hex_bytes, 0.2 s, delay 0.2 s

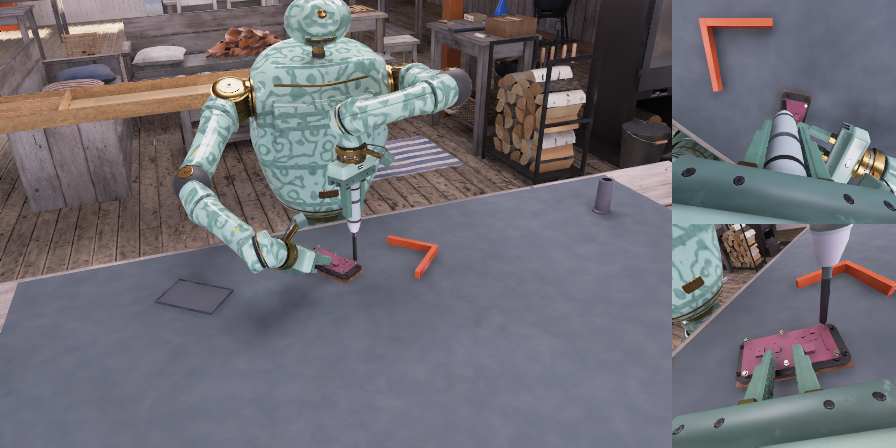R -69 706 1168, 56 50 66, 76 -1 -65, 23. L 12 580 1168, 0 100 0, -65 0 -76, 31. Base. Camera 1503, -2 47 88, 100 5 0

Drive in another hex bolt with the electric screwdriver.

800800800800800800CA3803803810800800800CE3800800800
